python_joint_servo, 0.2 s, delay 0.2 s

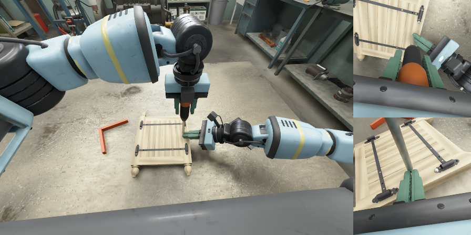R joints 90 53 -93 116 -104 12 -15, 466 -69 805, 31 83 -46, 94 -34 0, 2. L joints 125 4 -86 86 -84 94 79, 470 -57 963, 0 0 -100, -6 -100 0, 37. Torso joints 377. Base. Head -5 52. Camera 200 -7 1272, 61 -5 -79, -9 -100 0
right.servo_j([1.563, 0.929, -1.617, 2.017, -1.817, 0.213, -0.268])
right.gripper.move(0.002)
left.servo_j([2.183, 0.066, -1.503, 1.504, -1.473, 1.644, 1.379])
left.gripper.move(0.037)
torso.move(0.377)
base.move(0.000, 0.000, 0.000)
head.move(-0.087, 0.906)

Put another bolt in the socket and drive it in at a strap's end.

right.servo_j([1.565, 0.929, -1.625, 2.012, -1.802, 0.206, -0.285])
right.gripper.move(0.017)
left.servo_j([2.186, 0.065, -1.501, 1.500, -1.470, 1.648, 1.377])
left.gripper.move(0.000)
